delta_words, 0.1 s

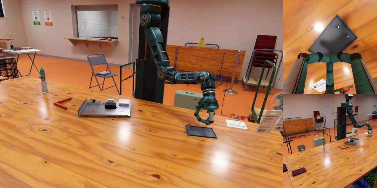R 360 445 827, 2 100 1, -8 -1 100, 0, tips 0 -7 136, 7 4 136, -7 4 137. Base. Camera 494, 2 34 94, 100 -5 0

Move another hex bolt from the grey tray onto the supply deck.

R up 13 tipnear 1 tipleft 1t500503498i496498497m505497496 B500500500
